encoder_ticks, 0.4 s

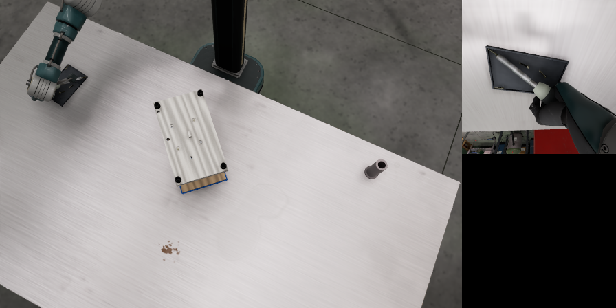R joints 56 30 -56 42 25 -94 -43, 561 -451 43, -48 -83 -28, 34 12 -93, 0, tips 35 64 102, 20 38 68, 6 36 68, -9 33 63, -22 32 60. Torso joints 695. Base. Camera 885 477 1310, -28 -13 -95, -44 90 1
2687,2393,1407,2525,2332,980,1556,0,35,64,102,20,38,68,6,36,68,-9,33,63,-22,32,60,695,0,0,2048

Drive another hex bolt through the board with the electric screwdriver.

2730,2308,1356,2365,2269,967,1570,0,35,65,101,21,44,57,5,44,60,-10,42,55,-22,42,47,695,0,0,2048
